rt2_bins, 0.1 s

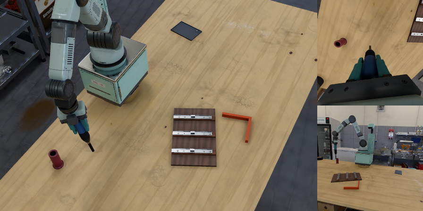R 145 -414 273, 10 5 -99, 76 64 11, 35. Camera 917 -1001 1465, -37 53 -77, 86 51 -6

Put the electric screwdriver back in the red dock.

0 111 120 130 127 130 128 254
